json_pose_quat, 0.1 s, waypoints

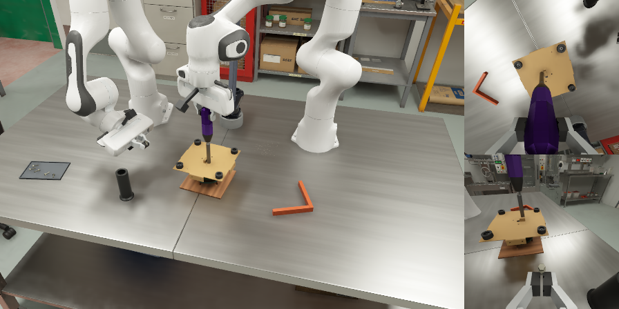R 405 -204 893, 26 92 -28, 96 -27 0, 3. L 402 19 1046, 0 1 -100, -47 -88 -1, 34. Camera 1357 330 1653, -77 -19 -61, -24 97 1
{"right": {"position": [0.405, -0.204, 0.893], "rotation": [0.362, -0.639, -0.482, -0.478], "gripper": 0.003}, "left": {"position": [0.402, 0.019, 1.046], "rotation": [0.003, -0.971, 0.240, 0.000], "gripper": 0.034}}

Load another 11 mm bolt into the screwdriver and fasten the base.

{"right": {"position": [0.405, -0.198, 0.892], "rotation": [0.362, -0.638, -0.479, -0.481], "gripper": 0.000}, "left": {"position": [0.402, 0.019, 1.042], "rotation": [0.000, -0.970, 0.244, 0.000], "gripper": 0.000}}
